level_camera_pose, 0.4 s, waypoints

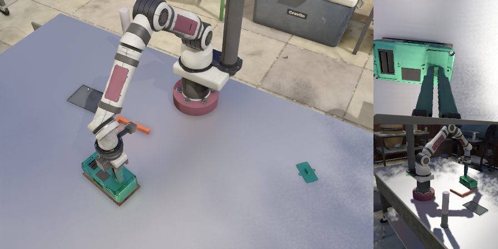R -207 858 516, -3 100 4, 76 5 -65, 7. Camera 936, -1 77 64, 100 1 0
R448714379497600504576505435007

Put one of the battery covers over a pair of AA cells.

R449715379497600504576505435004
